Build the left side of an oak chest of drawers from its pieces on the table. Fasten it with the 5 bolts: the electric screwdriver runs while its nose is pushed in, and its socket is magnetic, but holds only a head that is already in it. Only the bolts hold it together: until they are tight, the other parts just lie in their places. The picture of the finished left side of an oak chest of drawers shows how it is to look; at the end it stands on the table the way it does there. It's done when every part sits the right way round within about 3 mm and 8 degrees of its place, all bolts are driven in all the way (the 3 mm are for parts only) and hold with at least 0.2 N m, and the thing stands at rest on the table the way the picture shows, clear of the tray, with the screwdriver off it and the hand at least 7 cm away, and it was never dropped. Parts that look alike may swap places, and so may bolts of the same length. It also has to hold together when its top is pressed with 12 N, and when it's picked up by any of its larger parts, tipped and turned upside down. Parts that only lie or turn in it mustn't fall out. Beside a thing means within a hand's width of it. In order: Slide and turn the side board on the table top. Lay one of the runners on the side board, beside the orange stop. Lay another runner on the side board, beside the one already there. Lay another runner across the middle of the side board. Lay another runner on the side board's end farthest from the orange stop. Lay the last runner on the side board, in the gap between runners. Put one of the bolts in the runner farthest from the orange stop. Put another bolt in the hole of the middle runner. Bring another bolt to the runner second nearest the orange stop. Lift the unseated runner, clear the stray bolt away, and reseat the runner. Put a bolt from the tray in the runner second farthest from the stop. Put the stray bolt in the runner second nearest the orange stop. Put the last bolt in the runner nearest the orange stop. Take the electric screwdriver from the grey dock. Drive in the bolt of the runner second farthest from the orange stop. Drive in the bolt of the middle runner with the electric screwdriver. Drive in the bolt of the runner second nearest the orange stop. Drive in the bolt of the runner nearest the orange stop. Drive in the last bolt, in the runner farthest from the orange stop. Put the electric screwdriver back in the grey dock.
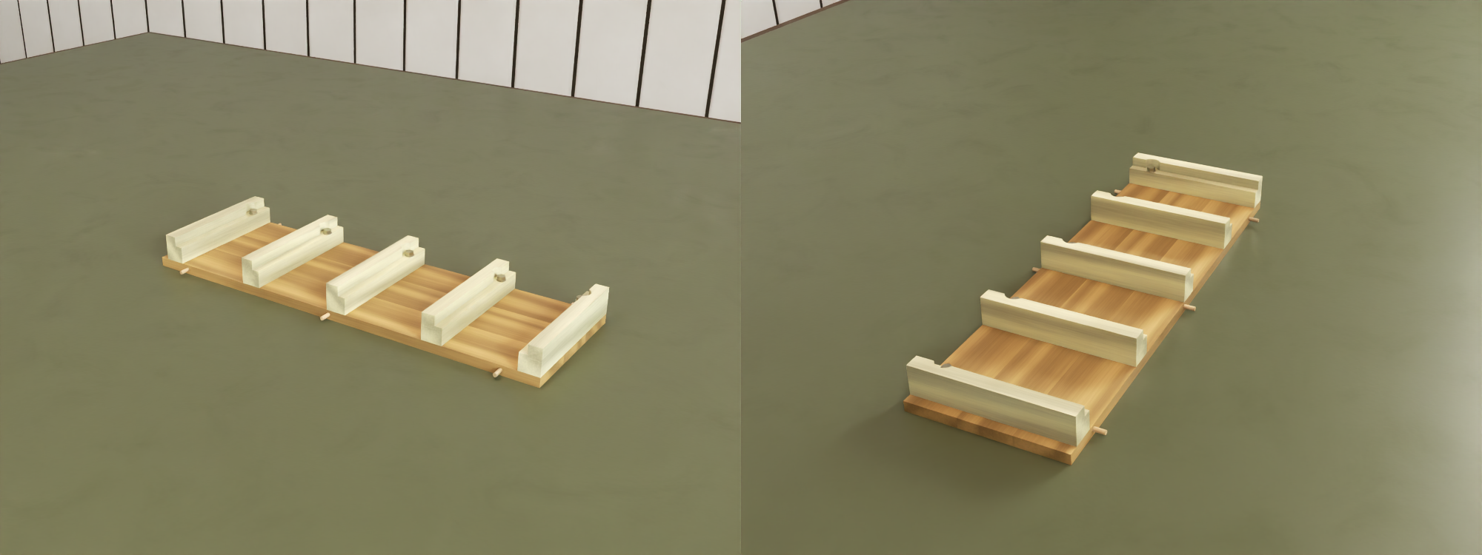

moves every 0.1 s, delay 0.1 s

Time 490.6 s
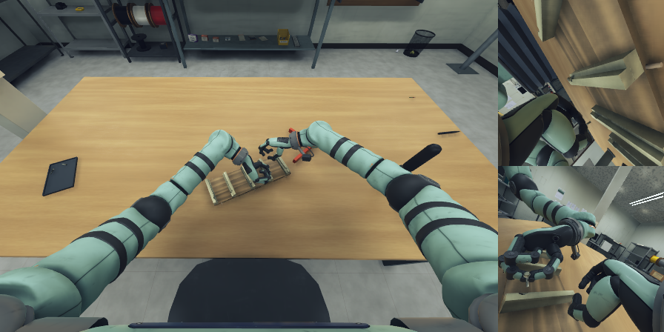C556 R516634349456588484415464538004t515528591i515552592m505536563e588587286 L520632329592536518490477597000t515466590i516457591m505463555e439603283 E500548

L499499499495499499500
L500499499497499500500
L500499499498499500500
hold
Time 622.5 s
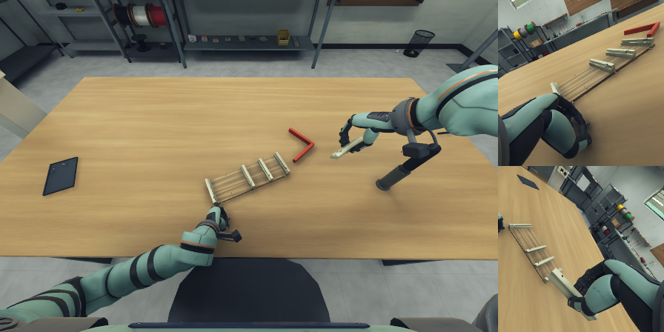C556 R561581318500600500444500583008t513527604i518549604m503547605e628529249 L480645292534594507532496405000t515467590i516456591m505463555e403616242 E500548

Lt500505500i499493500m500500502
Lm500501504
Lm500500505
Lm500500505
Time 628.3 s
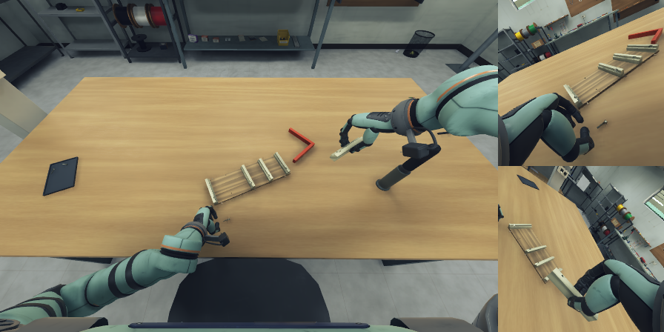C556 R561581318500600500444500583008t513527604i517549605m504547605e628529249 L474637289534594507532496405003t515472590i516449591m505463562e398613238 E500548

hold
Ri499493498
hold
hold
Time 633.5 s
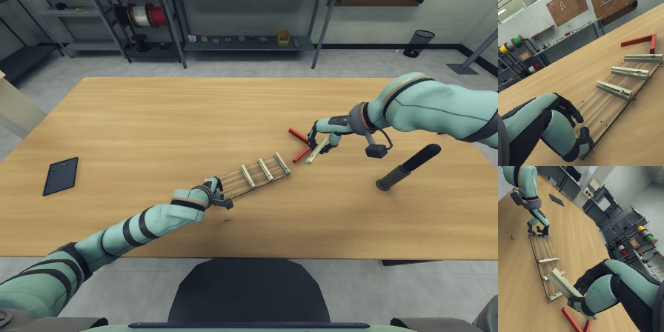C556 R543589322501600500422501562008t513527604i518549605m504548606e622541268 L477632313529596503516499401003t515472590i516449591m505463562e400608260 E500548

R468513501501485500500 L487480518502510503500
R468513500501485500500 L481477510502511504500
R468514499500485500500 L474474503501511504500
R468514499500485500500 L469472499501512504500
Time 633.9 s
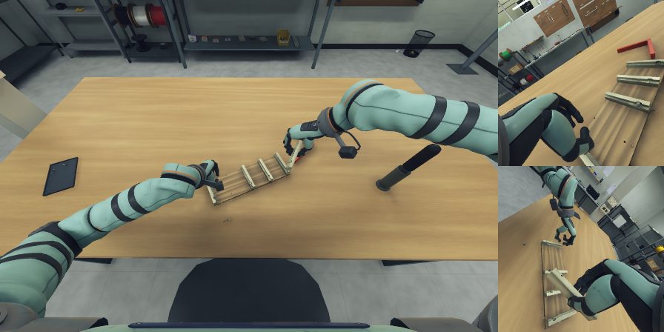C556 R530595324502600500409501542008t513527604i518549605m504548606e614549280 L472624322524597501501501400003t515472590i516449591m505463562e394598269 E500548

R469514500501485500500 L469471498501512504500
R469515499501485500500t502510497 L469471497501511504500
R469516498500485500500 L469472497501511504500
R468516498500485500500 L469472497501512504500
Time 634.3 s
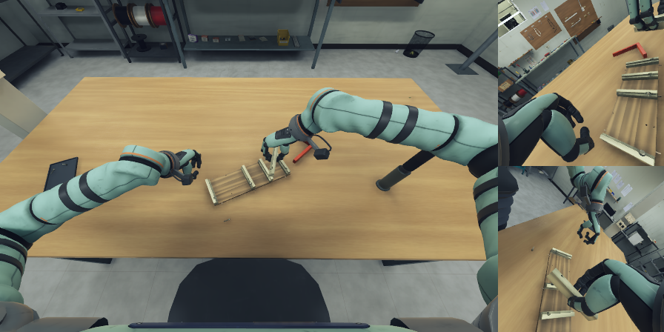C556 R516603324502600500402502519008t513527604i518549605m504548606e603557289 L458612322518598500483503402003t515472590i516449591m505463562e380582266 E500548

R468515498501485500500t501510497 L469472497501512505500
R469515499501485500500m499497499 L469471497501512505500
R469515499500485500500 L470471497501512504500
R469515498500485501500 L470472497501511504500
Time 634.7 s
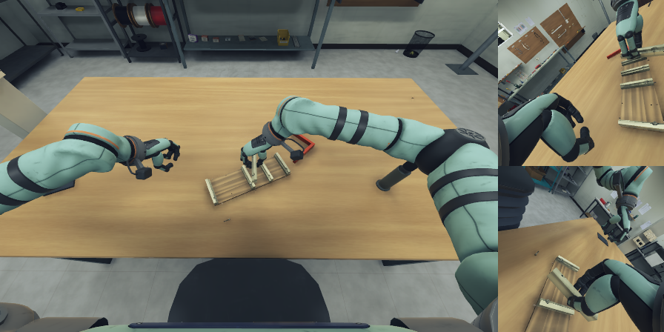C556 R500612325502600500400502492008t514527604i518549605m503547606e585565298 L442599321510600499462503407003t515472590i516449591m505463562e368559256 E500548

R470515498501485501500m500498499 L470472497501511504500
R472516498501486500500 L471473496500511504500e494468479
R476517499501488500500t500510497 L474476497500510504500
R480518499501490500500 L479480498501508503500
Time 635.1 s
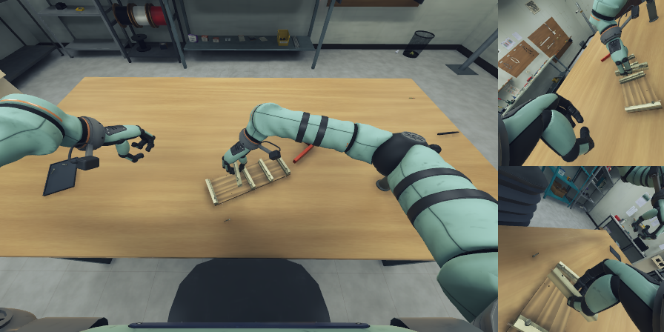C556 R488619325502600501404502472008t514527604i518549605m503547606e573570301 L430589320504600499449502414003t515472590i516449591m505463562e365547248 E500548

R486517498501493500500 L486486499501505503500
R492514498501496500500 L492491499500503502500
R497510499 L496495499500502501500
R500505500 L499498498
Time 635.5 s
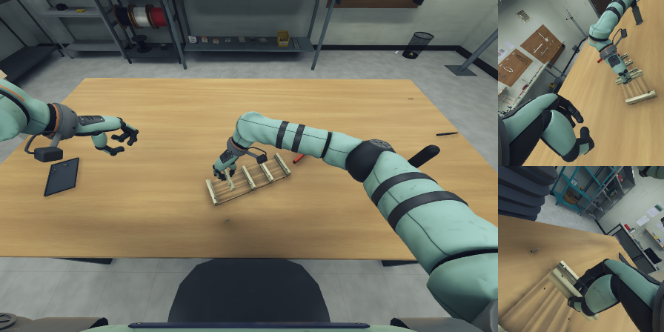C556 R481627325502600501408503461008t513527604i518549605m503548606e564575301 L423583321501600500441500419003t515472590i516449591m505463562e364541244 E500548

R501501499
hold
hold
hold
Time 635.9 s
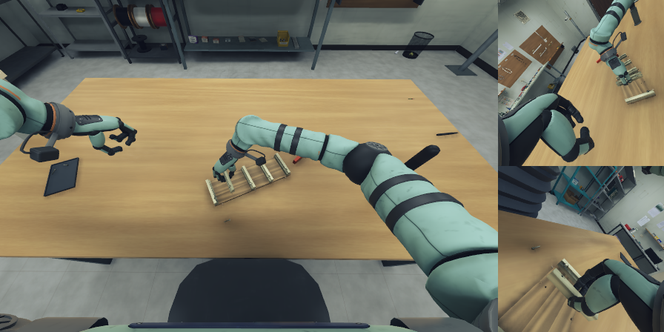C556 R480629325502600502408503461008t513527604i518549605m503548606e563576300 L422583321500600500441500419003t515472590i516449591m505463562e364540244 E500548

hold
hold
R501499499500499500500
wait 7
Rm501497498
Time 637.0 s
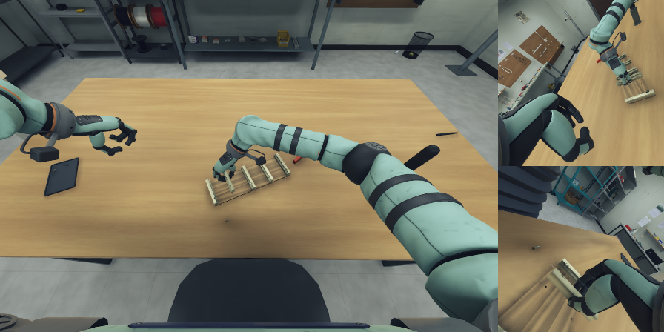C556 R480629325502600502408503460008t513527604i518549605m503548606e563576300 L423583321500600500441500419003t515472590i516449591m505463562e364540244 E500548

hold
hold
Rm500497499
hold
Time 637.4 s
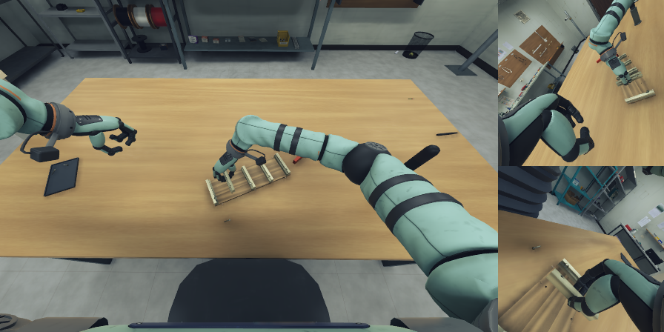C556 R480629325502600502408503460008t513527604i518549605m504548605e563576300 L423583321500600500441500419003t515472590i516449591m505463562e364540244 E500548

R501498499
hold
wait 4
Rt500509497
hold
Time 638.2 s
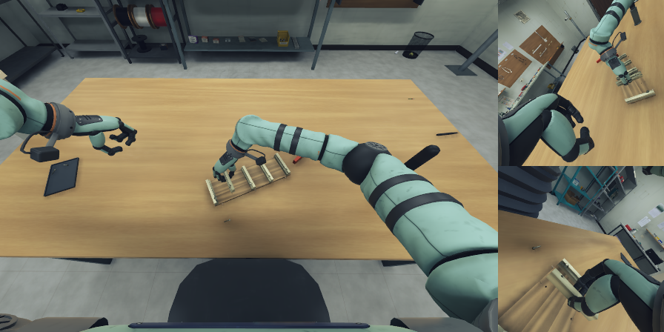C556 R480629325502600502408503460008t513527604i518549605m503548605e563576300 L423583321500600500441500419003t515472590i516449591m505463562e364540244 E500548

hold
hold
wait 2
Rt501510498
hold
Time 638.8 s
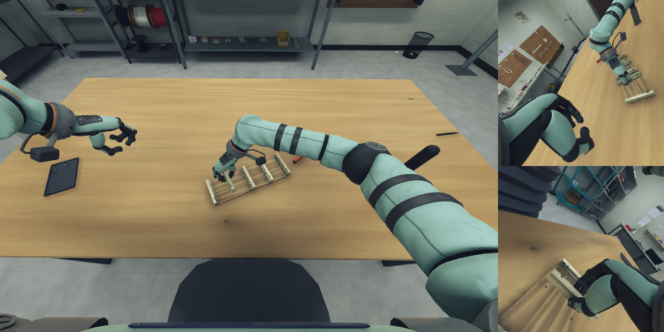C556 R480629325502600502408503460009t513527604i517549605m503548605e563576300 L423583321500600500441500419003t515472590i516449591m505463562e364540244 E500548

hold
hold
hold
hold
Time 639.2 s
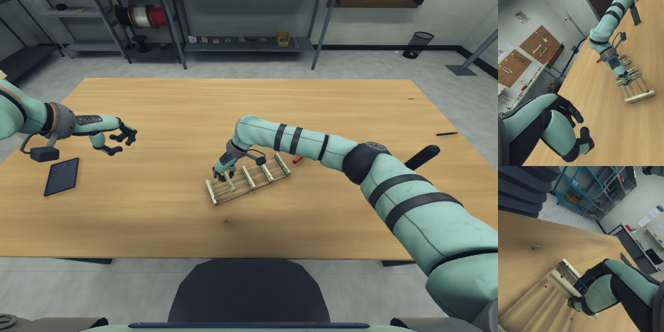C556 R480629325502600502408503460009t513527605i517549605m503548605e563576300 L423583321500600500441500419003t515472590i516449591m505463562e364540244 E500548

R501500499
R502502499499500501500
R502506499t502510497
R501510500499499501500
R501513500499498502500
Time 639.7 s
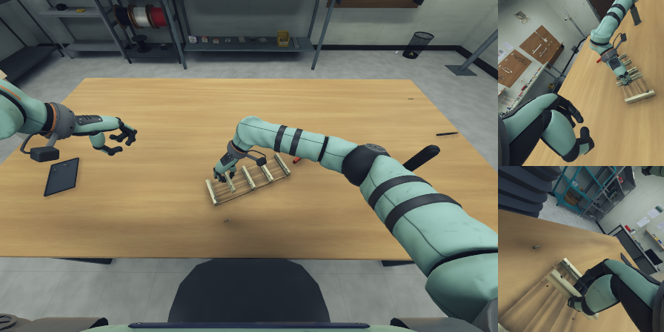C556 R481631325502600501408502460009t513527605i518549605m503548605e563577300 L423583321500600500441500419003t515472590i516449591m505463562e364540244 E500548

R502514499t501510497e497509498
R502512499499499501500
R502508499
R501504499
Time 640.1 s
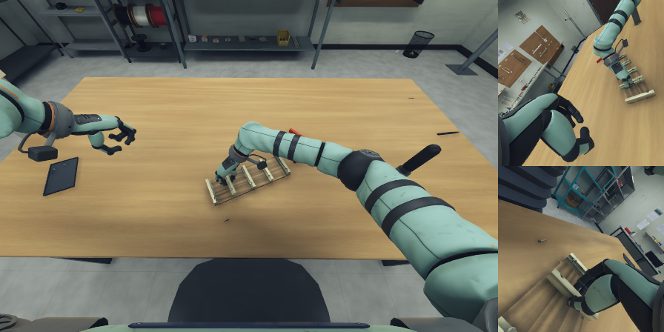C556 R481637325499600499409499458008t513527605i518549605m503548605e561581298 L422582320500600500441500419003t515472590i516449591m505463562e364540243 E500548

R501502499
hold
R501499498
hold
